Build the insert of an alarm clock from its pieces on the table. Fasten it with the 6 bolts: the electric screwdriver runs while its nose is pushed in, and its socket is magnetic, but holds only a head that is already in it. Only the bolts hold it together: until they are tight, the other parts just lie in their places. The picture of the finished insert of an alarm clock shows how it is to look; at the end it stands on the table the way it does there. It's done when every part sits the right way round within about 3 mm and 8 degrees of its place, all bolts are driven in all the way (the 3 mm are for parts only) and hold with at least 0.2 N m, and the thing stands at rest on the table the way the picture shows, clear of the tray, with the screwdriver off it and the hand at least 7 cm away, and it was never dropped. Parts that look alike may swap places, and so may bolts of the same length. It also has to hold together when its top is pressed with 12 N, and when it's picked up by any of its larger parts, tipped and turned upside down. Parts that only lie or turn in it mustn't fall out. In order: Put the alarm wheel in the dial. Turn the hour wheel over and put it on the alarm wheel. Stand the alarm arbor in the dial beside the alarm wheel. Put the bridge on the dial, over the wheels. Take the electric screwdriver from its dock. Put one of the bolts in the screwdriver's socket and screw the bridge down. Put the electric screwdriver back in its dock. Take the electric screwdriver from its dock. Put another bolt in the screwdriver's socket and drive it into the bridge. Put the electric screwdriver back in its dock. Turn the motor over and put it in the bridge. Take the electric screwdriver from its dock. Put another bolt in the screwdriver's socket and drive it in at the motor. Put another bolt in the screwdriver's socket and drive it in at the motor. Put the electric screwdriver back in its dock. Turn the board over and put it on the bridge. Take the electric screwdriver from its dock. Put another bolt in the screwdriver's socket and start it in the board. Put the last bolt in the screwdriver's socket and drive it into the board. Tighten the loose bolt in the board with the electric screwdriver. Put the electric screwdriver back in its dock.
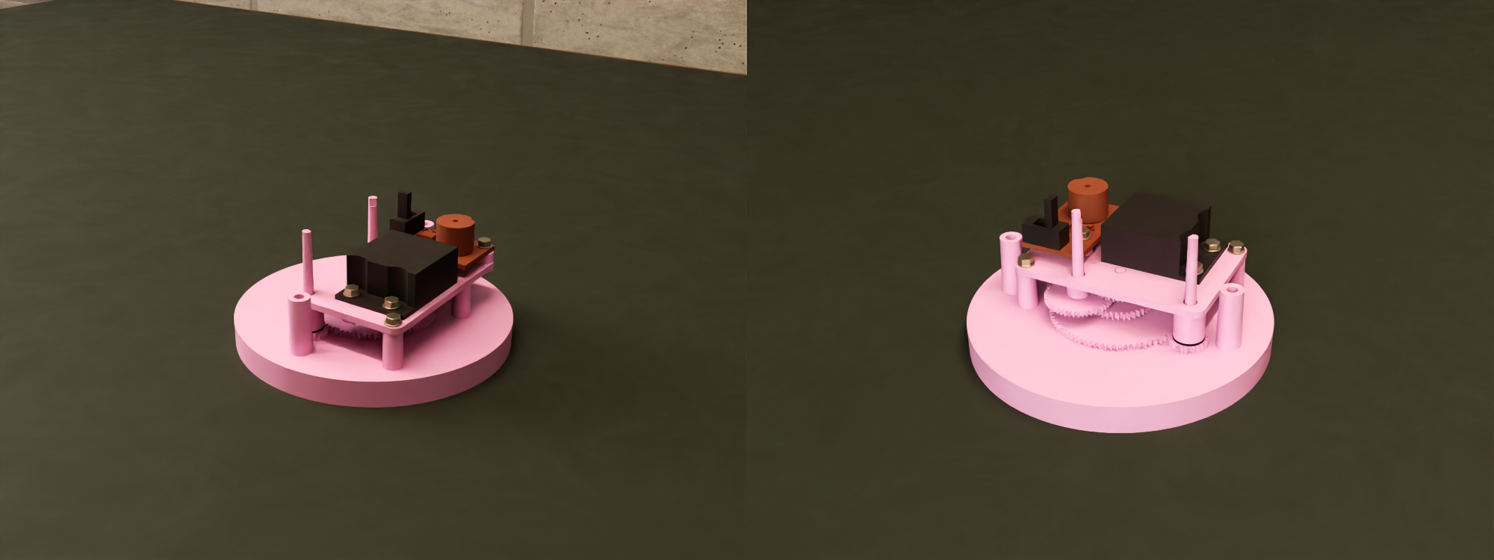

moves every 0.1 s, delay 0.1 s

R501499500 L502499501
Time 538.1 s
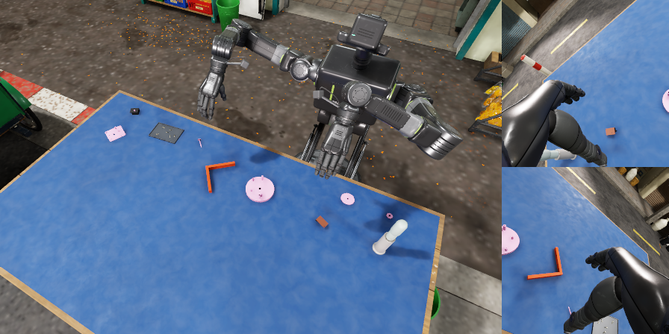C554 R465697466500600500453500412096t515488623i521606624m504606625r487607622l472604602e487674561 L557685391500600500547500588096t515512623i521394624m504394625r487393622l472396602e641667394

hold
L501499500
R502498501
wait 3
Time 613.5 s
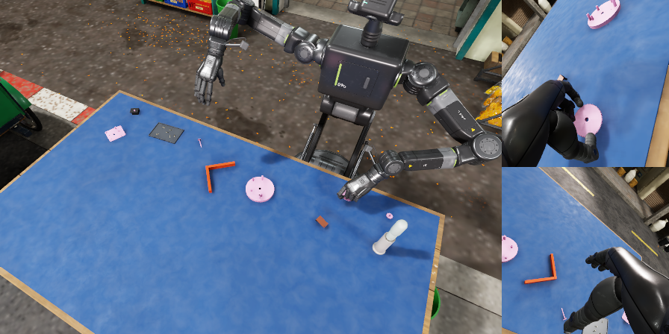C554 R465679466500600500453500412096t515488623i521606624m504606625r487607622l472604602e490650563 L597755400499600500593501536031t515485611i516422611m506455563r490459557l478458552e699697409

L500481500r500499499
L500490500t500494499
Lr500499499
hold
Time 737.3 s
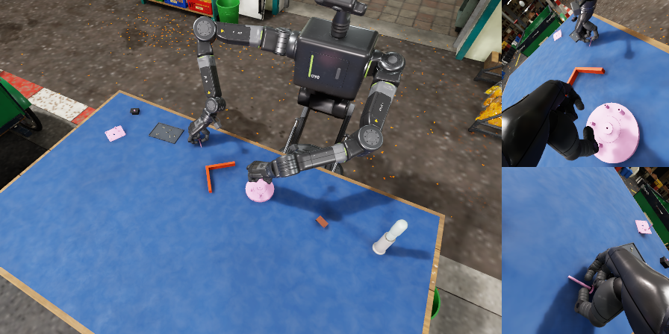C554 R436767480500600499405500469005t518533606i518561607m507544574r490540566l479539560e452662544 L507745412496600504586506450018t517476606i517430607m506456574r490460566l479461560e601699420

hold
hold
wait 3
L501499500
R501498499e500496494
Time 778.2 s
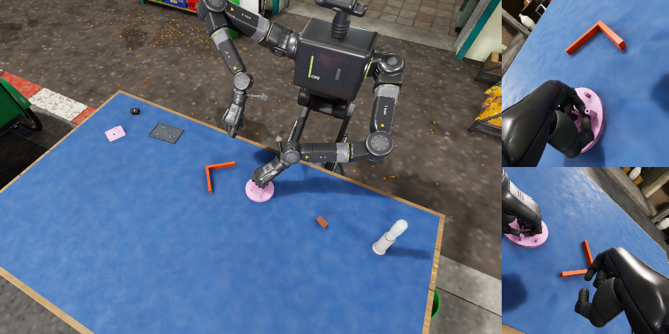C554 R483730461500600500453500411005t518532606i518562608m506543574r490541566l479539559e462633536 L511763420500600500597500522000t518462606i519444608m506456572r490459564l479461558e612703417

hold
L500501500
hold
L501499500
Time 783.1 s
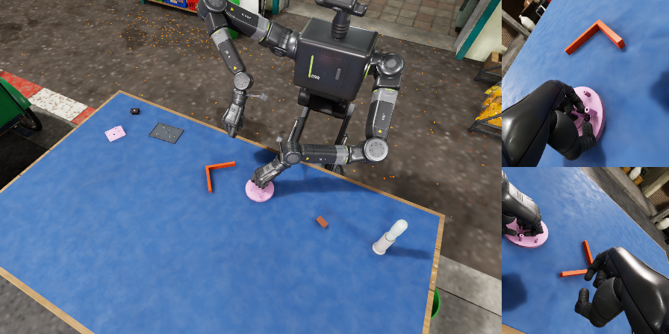C554 R483730461500600500453500411005t518532606i518562608m506543574r490540566l479539559e462633536 L511763420500600499598500522007t518469607i518438608m506456574r490460566l479461560e613716423

hold
hold
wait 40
L501498500
L501494500
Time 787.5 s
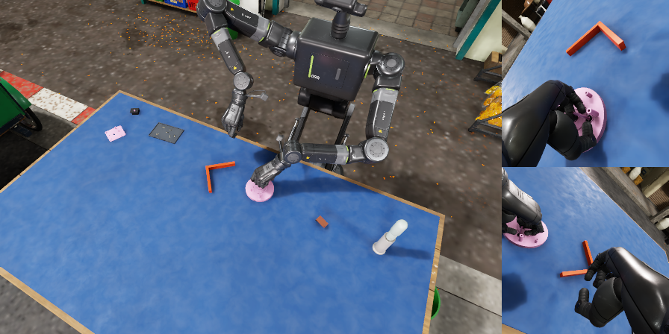C554 R483730461500600500453500411005t518532606i518562608m506543574r490540566l479539559e462633536 L511762420500600499598500522007t518469607i518438608m506456574r490460566l479461560e613715423

L501489501
L501481501
L501474500
L501470500
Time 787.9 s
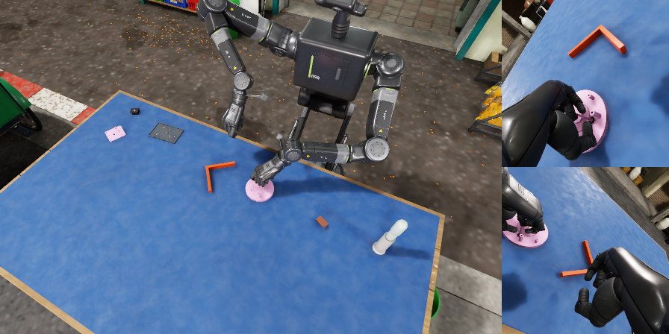C554 R483730461500600500453500411005t518532606i518562608m506543574r490540566l479539559e462633536 L511757420500600499598500522007t518469607i518438608m506456574r490460566l479461560e613713422

L501471501
L501476501
L501482501
L501489501
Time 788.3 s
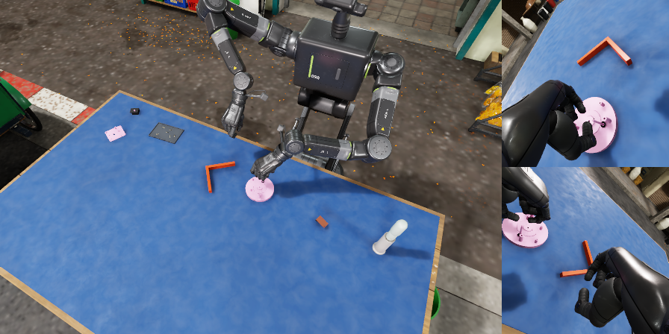C554 R483730461500600500453500411005t518532606i518562608m506543574r490540566l479539559e462633536 L511745420500600499598500522007t518469607i518438608m506456574r490460566l479461560e612709420

hold
hold
L501499500
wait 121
B500498500
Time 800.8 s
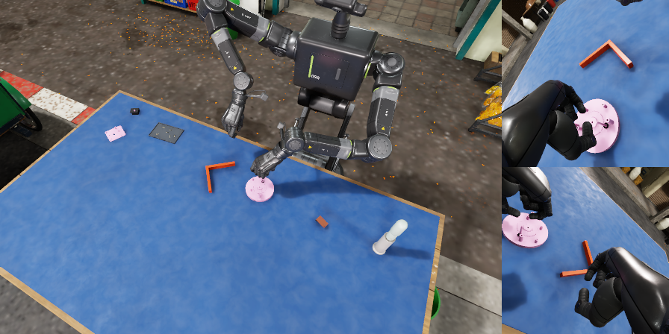C554 R483730461500600500453500411005t518532606i518562608m506543574r490540566l479539559e462633536 L511745420500600499598500522007t518469607i518438608m506456574r490460566l479461560e612708420

B500494500
B500488499
B500483499
B500478499
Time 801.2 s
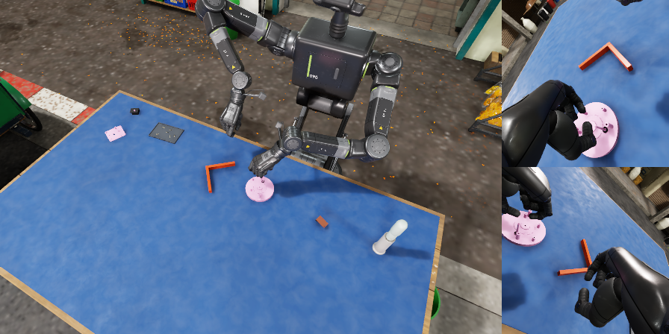C554 R479730463500600500453500412005t518532606i518562608m506543574r490540566l479539559e458633539 L507745422500600499598500521007t518469607i518438608m506456574r490460566l479461560e608708422

B500474499
B500469499
B500465499
B500461498
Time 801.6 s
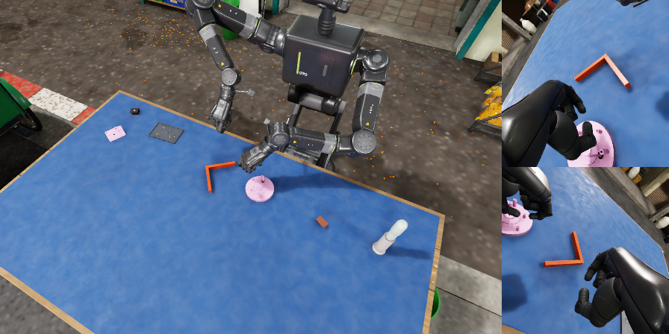C554 R467730469500600500453500412005t518532606i518562608m506543574r490540566l479539559e446633545 L494745428500600499598500521007t518469607i518438608m506456574r490460566l479461560e596708428

B499457498
B499453498
B500450498
B500446498
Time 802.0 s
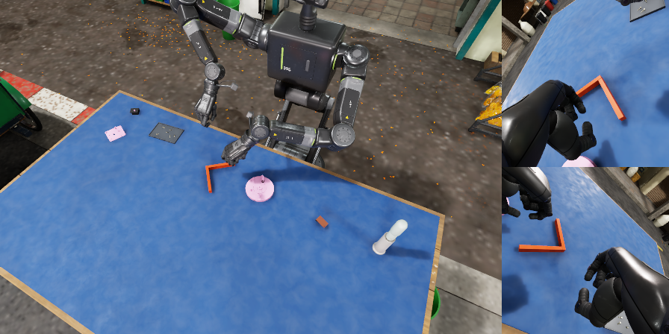C554 R449730479500600500452500412005t518532606i518562608m506543574r490540566l479539559e428633556 L476744439500600499598500520007t518469607i518438608m506456574r490460566l479461560e577708437

B499444497
B499442497
B500440497
B500438498
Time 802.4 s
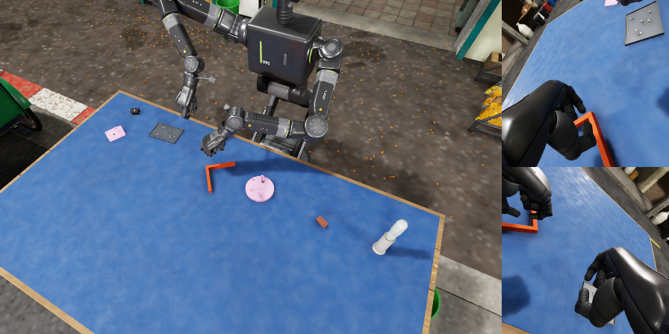C554 R425730493500600500452500412005t518532606i518562608m506543574r490540566l479539559e406633569 L452744451500600499598500520007t518469607i518438608m506456574r490460566l479461560e553708449

B499437498
B499436497
B500435497
B500435497
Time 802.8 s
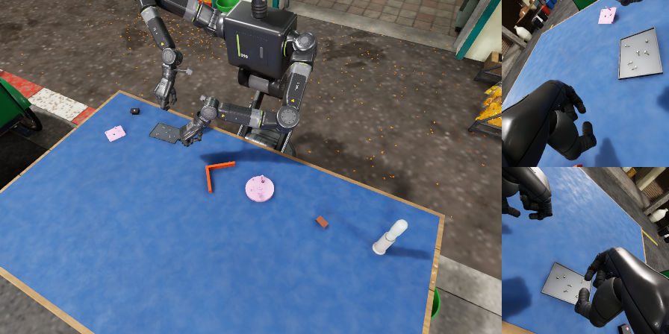C554 R399730507500600500451500413005t518532606i518562608m506543574r490540566l479539559e381633583 L426745466500600499598500519007t518469607i518438608m506456574r490460566l479461560e527708462

B499435497
B499435497
B500437497
B500438497
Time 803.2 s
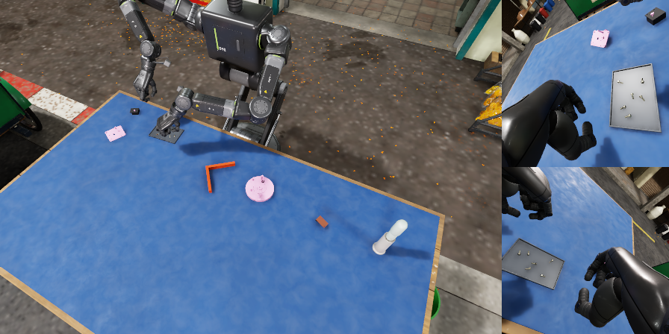C554 R374730522500600500450500413005t518532606i518562608m506543574r490540566l479539559e356633598 L400745480500600499598500518007t518469607i518438608m506456574r490460566l479461560e501708476

B500439498
B499442498
B499444498
B500447498
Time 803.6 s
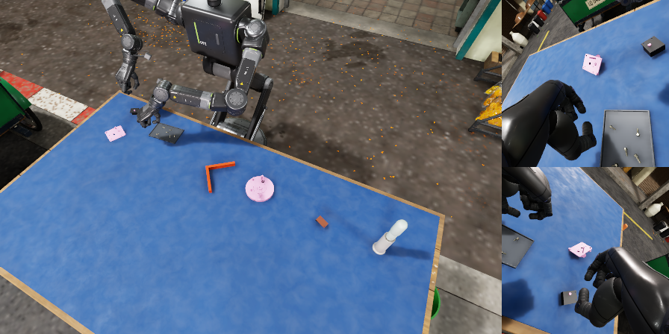C554 R351730535500600500450500414005t518532606i518562608m506543574r490540566l479539559e333633612 L376745494500600499598500517007t518469607i518438608m506456574r490460566l479461560e478708489

B500450498
B499453498
B499458498
B500461498
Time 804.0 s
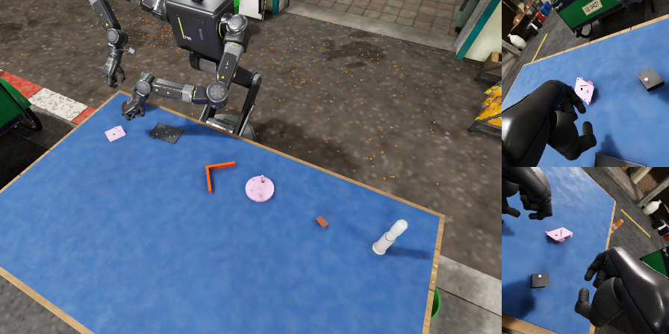C554 R332730546500600500449500414005t518532606i518562608m506543574r490540566l479539559e315633623 L357745504500600499599500517007t518469607i518438608m506456574r490460566l479461560e459708499

B500465498
B500470499
B500474499
B500479499
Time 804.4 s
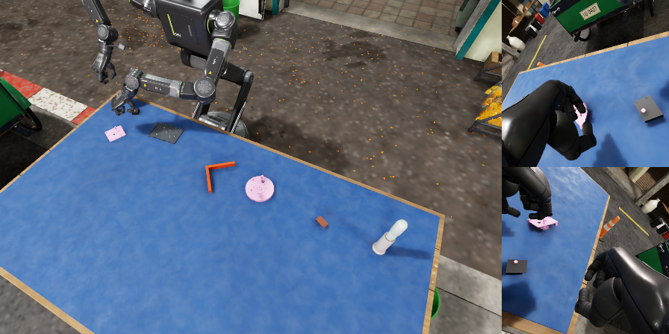C554 R320730554500600500449500414005t518532606i518562608m506543574r490540566l479539559e303633630 L345745512500600499599500516007t518469607i518438608m506456574r490460566l479461560e447708506

B500483499
B500489499
B500494500
hold
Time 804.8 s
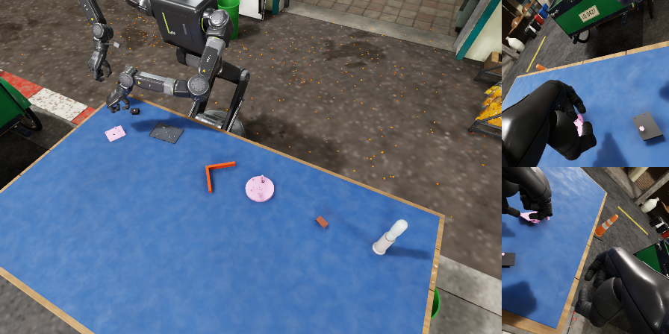C554 R315730557500600500449500414005t518532606i518562608m506543574r490540566l479539559e299633633 L340745515500600499599500516007t518469607i518438608m506456574r490460566l479461560e442708508

hold
hold
hold
hold
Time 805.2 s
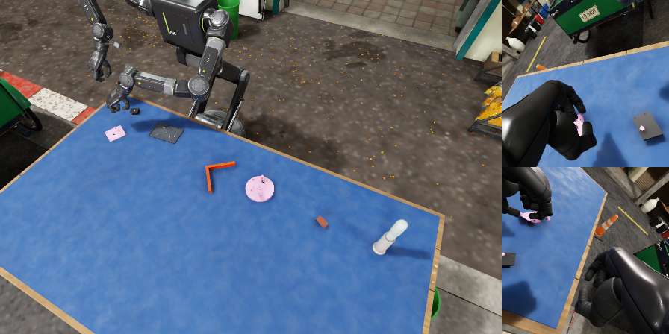C554 R315730556500600500449500414005t518532606i518562608m506543574r490540566l479539559e299633633 L341745514500600499599500516007t518469607i518438608m506456574r490460566l479461560e442708508

hold
hold
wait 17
Lt500502503i500497505m500500503
Lt500511512i499486514m499498518
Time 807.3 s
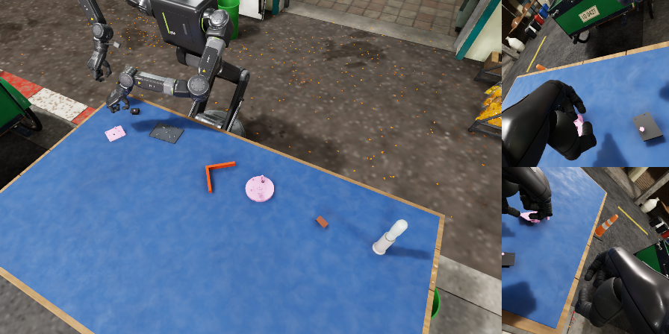C554 R315730556500600500449500414005t518532606i518562608m506543574r490540566l479539559e299633633 L340745514500600499599500516007t518469607i518437608m506456574r490460566l479461560e442708508

Lt500523517i500469517m498482538
Lt499536514i506464511m500449546
Lt499530506i505476503m501445533
Lt498520499i506489498m502461513
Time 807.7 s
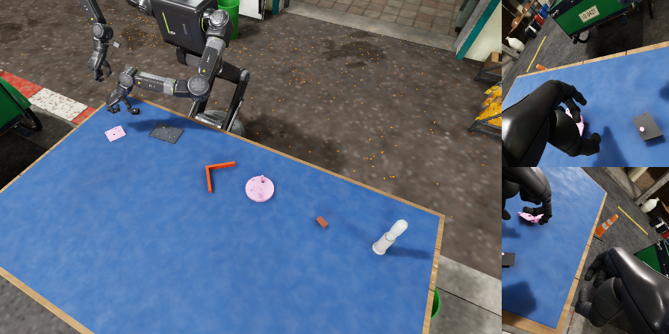C554 R315730556500600500449500414005t518532606i518562608m506543574r490540566l479539559e299633633 L340745514500600499599500516070t517498625i520401626m505425622r490460566l479461560e442708508

Lt498509498i502496499m501480500
hold
hold
hold
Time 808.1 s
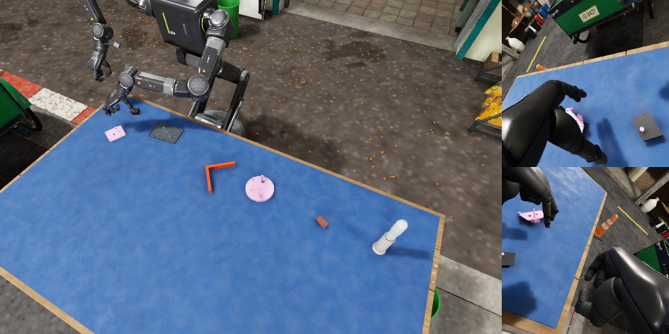C554 R315730556500600500449500414005t518532606i518562608m506543574r490540566l479539559e299633633 L340745514500600499599500516096t515512623i523396625m506395626r490460566l479461560e442708508

Lm500499500
hold
Lt500498501i500502501m500502500
L501499497501499501500t500495502i500505501m500505500
L502499493503497502500
L502500487505494502500t500496501m500501500
L502500482507492503500t500493502i500503501m500504501l500500499
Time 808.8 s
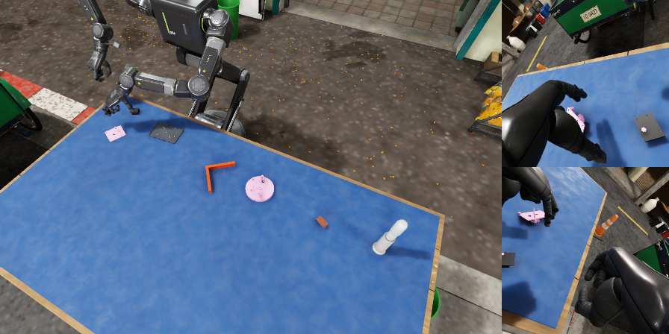C554 R315730556500600500449500414005t518532606i518562608m506543574r490540566l479539559e299633633 L340745513498600502598501519093t515508624i523400626m506398625r490460566l479461560e443709508

L501500477509490505500t500484502i500507501m500508500r500500497l500500497
L501501473511489505500t500477503i500511502m500512500
L501501471512488506500t500480502i500509501m500510500r500500497l501500497
L501500471511488506500t500513498i500494499m500495500r500500502l500500502
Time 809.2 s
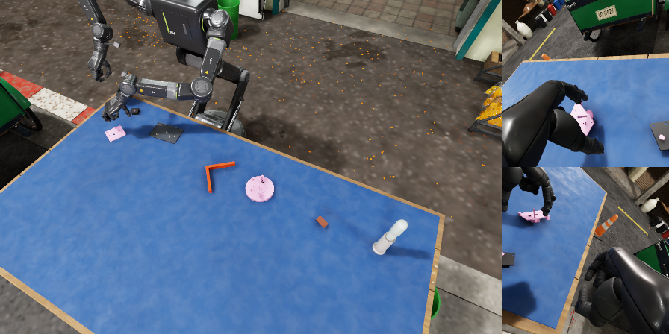C554 R315730556500600500449500414005t518532606i518562608m506543574r490540566l479539559e299633633 L340745503491598516594503533066t515489627i523409627m506408626r490460563l479461557e445711509

L502500472511488506500r500500502l500500502
L502499473511488506500t500518497i500491498
L502502474511488505500r500500501l500500501
L500505477510489505500r500500501l500500501
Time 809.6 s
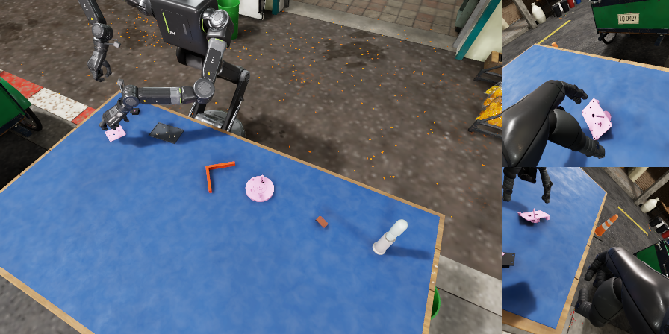C554 R315730556500600500449500414005t518532606i518562608m506543574r490540566l479539559e299633633 L340745491479593529587503550088t515505625i523401626m506401626r490460565l479461559e446712509

L498511487507492503500
L496517498503496502500
L495518505501499501500
L496515505
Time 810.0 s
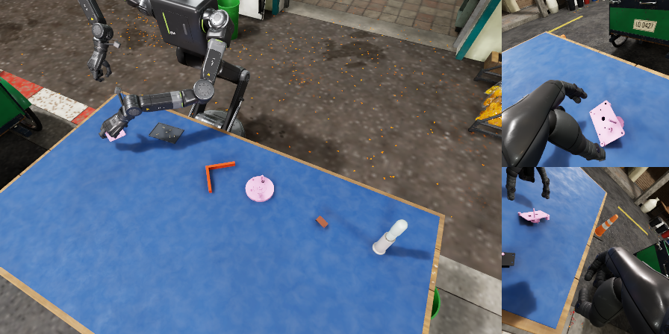C554 R315730556500600500449500414005t518532606i518562608m506543574r490540566l479539559e299633633 L338751487473590535581502558090t515505625i523401625m506401626r490460566l479461559e444715511

L498508503
hold
hold
hold
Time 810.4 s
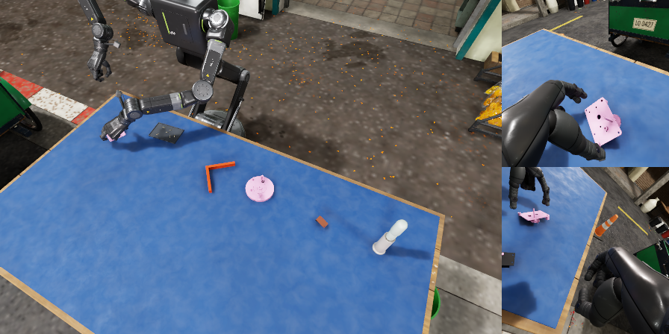C554 R315730556500600500449500414005t518532606i518562608m506543574r490540566l479539559e299633633 L337754488473590535581502558090t515505625i523401625m506401626r490460566l479461559e444716512

L501499501
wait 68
L500503502
L497509505499499500500
L495512506
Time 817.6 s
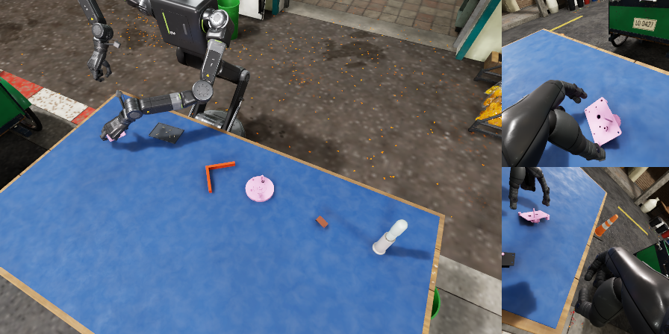C554 R315730556500600500449500414005t518532606i518562608m506543574r490540566l479539559e299633633 L336756489473590535581502558090t515506625i523401625m506401626r490460566l479461559e443717513

L495510506
L496508505
L497507504
L499505503
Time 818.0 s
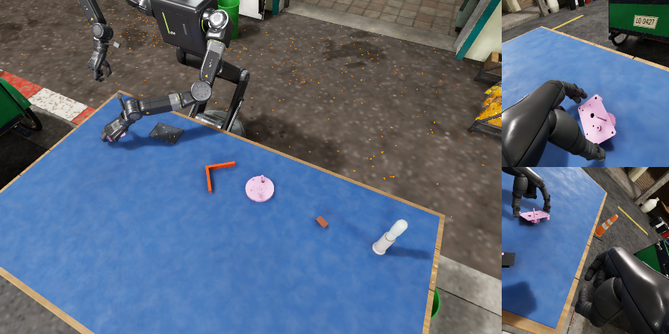C554 R315730556500600500449500414005t518532606i518562608m506543574r490540566l479539559e299633633 L334760491473590534581502559090t515506625i523401625m506401626r490460566l479461559e441719515

hold
hold
hold
Lt500497500i500504500m500504500
Lt500492500i500509500m500505500
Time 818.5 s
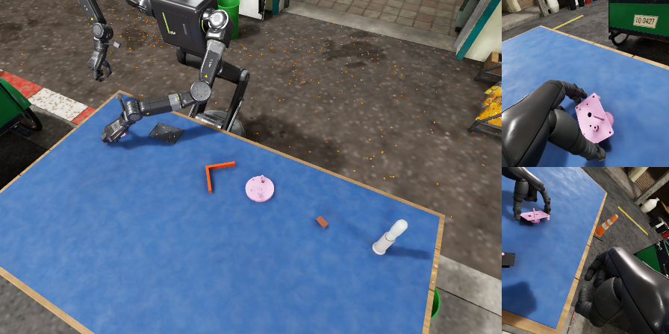C554 R315730556500600500449500414005t518532606i518562608m506543574r490540566l479539559e299633633 L334761491473590534581502559088t515505625i523402626m506401625r490460566l479461559e441719515

Lt500491500i500505500
Lt500497500i500504500m500505500
Lt500503500i500499500m500505500
Lm500505500
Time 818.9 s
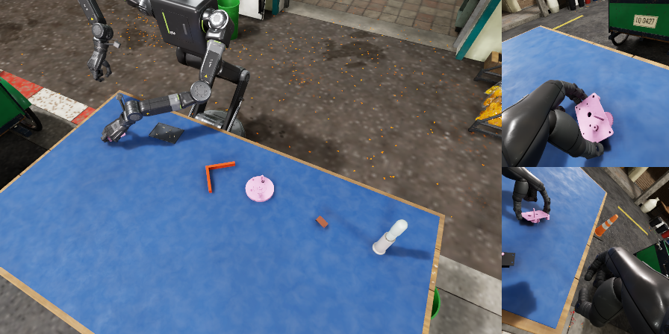C554 R315730556500600500449500414005t518532606i518562608m506543574r490540566l479539559e299633633 L334761491473590534581502559078t515500625i523407625m507406625r490460566l479461559e441719515

Lt500498500i500501500m500501500
Lt500492500i500503500m500501500r500500498l500500498
L501498500r500500497
L501496501i500503500m500502500l500500497
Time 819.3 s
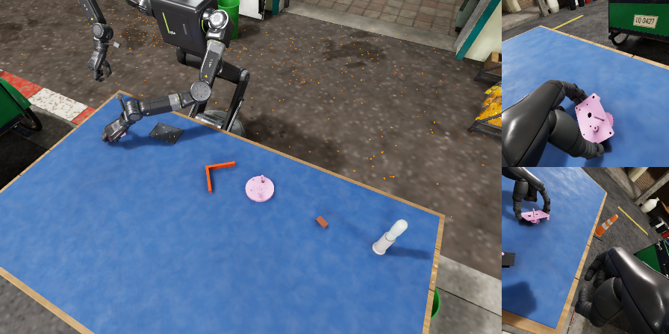C554 R315730556500600500449500414005t518532606i518562608m506543574r490540566l479539559e299633633 L334761492473590534581502559076t515499625i523407625m507407625r490460564l479461558e441719515

L501492501i500504500m500504500r500500497
L501487501r500500497l501499498e503494495
L501482501l500499498
L502474501t501494501r500499498l500499498
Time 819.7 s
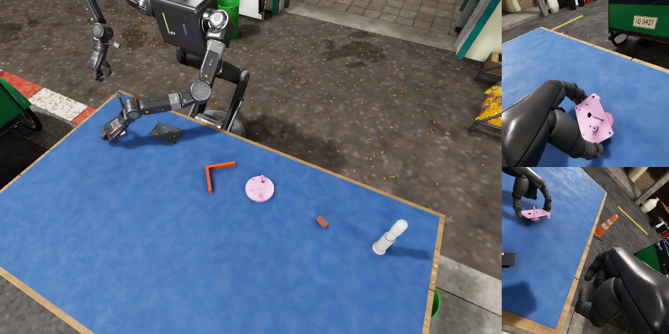C554 R315730556500600500449500414005t518532606i518562608m506543574r490540566l479539559e299633633 L334757492473590534581502559076t515499624i523409625m507408625r490460561l479460555e442717513

L502471500
L501473500r500499499
L501481500r500499499l500500499
L502491500
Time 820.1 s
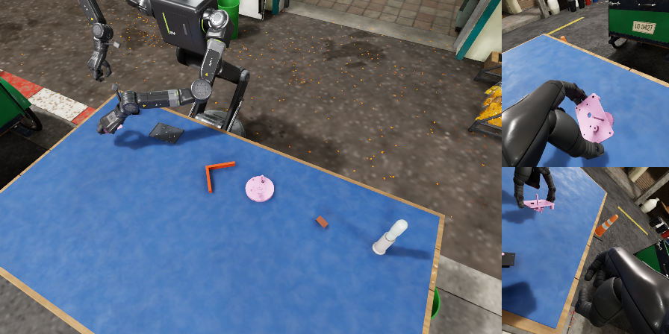C554 R315730556500600500449500414005t518532606i518562608m506543574r490540566l479539559e299633633 L334747492473590534581502559076t515499625i523409625m507408625r490459559l479459554e442714511

hold
hold
Lt500494500
hold
hold
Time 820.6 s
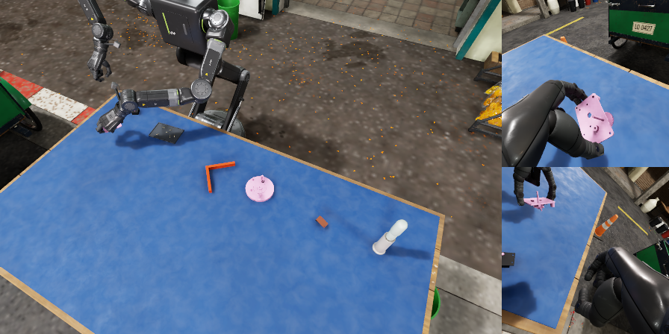C554 R315730556500600500449500414005t518532606i518562608m506543574r490540566l479539559e299633633 L334747492473590534581502559076t515499625i523409625m507408625r490458559l478460553e442714511

hold
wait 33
B500502500
B499507500
L502498500t499494501 B499515501
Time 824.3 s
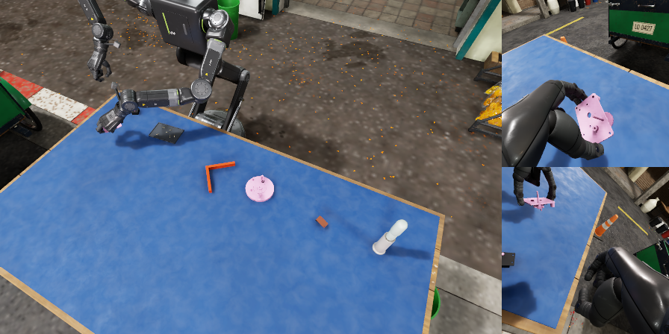C554 R316730556500600500449500414005t518532606i518562608m506543574r490540566l479539559e300633633 L334747492473590534581502559076t515499624i523409625m507408625r490458559l478460553e444714511

L503498500500500501500 B498523501
B498530501
Lt501493501 B497537501
B497543501
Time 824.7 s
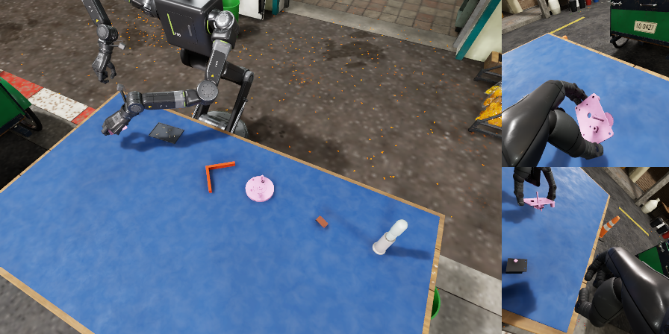C554 R328730550500600500449500414005t518532606i518562608m506543574r490540566l479539559e312633626 L347747485472590534581503559076t514499625i523409625m507408625r490458559l478460553e456714505

B496549502
B496555502
Lt500494500 B495559502
B495563502
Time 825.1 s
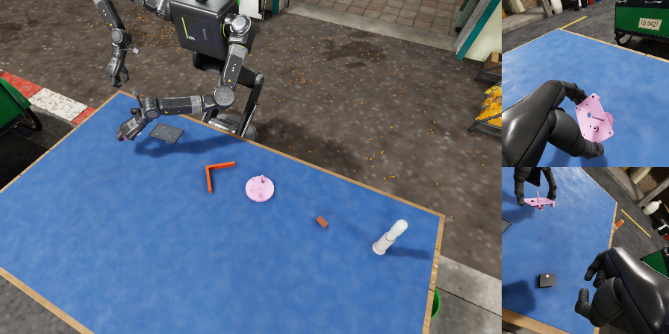C554 R347730541500600500449500414005t518532606i518562608m506543574r490540566l479539559e333633616 L366746476472590534580503559076t515499625i523409625m507408625r490458559l478460553e478714495

B495566503
B495568503
B494570502
B494569502
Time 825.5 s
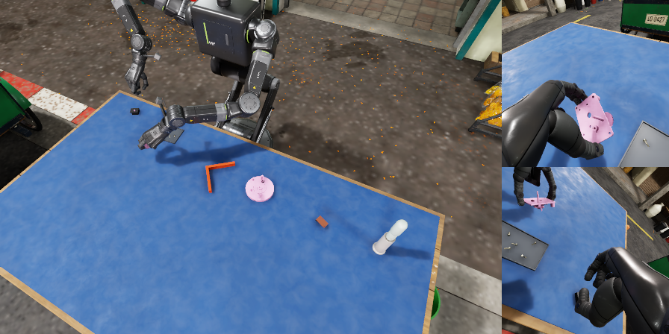C554 R374730527500600500450500413005t518532606i518562608m506543574r490540566l479539559e360633602 L394747463472590534580503560076t515499624i523409625m507408625r490458559l478460553e506714483

B495569503
B495568503
B495565502
B495563502
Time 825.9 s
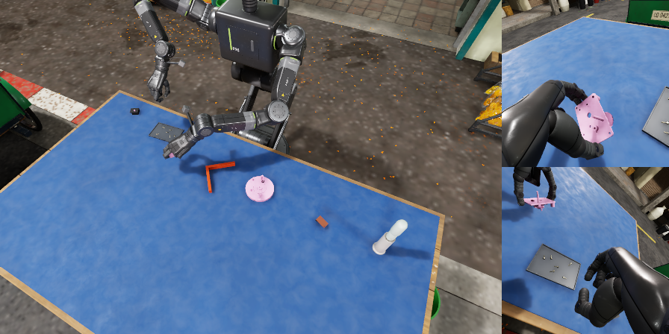C554 R403730514500600500451500413005t518532606i518562608m506543574r490540566l479539559e387633589 L423747450471590534579502561076t515499624i523409625m507408625r490458559l478460553e534714470

B495558502
B496554502
B496549502
B497543502
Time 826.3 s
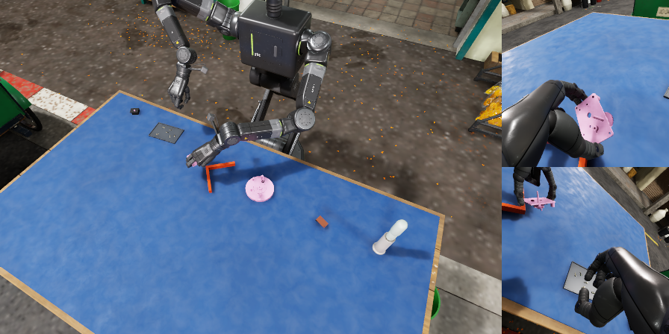C554 R426730503500600500451500413005t518532606i518562608m506543574r490540566l479539559e409633578 L447746439471590533579503561076t515499624i523409625m507408625r490458559l478460553e557714461

B497536501
B498529501
Lt501494501 B498522501
B499514500
